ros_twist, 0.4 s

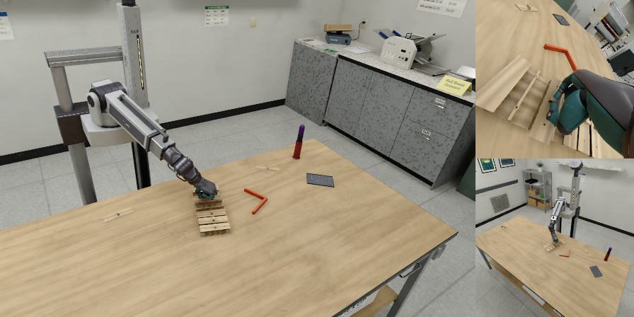R 558 271 809, -3 -4 -100, 40 92 -4, 0, tips 18 38 104, 20 57 103, 7 33 76, -8 29 68, -17 31 61. Base. Camera 1597 -279 1815, -69 47 -55, 53 85 6

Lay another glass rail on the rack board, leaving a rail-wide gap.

twist: {linear: {x: -0.010, y: 0.030, z: -0.038}, angular: {x: 0.00, y: 0.00, z: -0.01}}
gripper: {position: 0.000}
thumb: {thumb_x: 0.000, thumb_y: 0.000, thumb_z: 0.000}
index: {index_x: 0.000, index_y: 0.000, index_z: 0.000}
middle: {middle_x: 0.000, middle_y: 0.000, middle_z: 0.000}
ring: {ring_x: 0.000, ring_y: 0.000, ring_z: 0.000}
little: {little_x: 0.000, little_y: 0.000, little_z: 0.000}
cmd_vel: {linear: {x: 0.000, y: 0.000}, angular: {z: 0.000}}
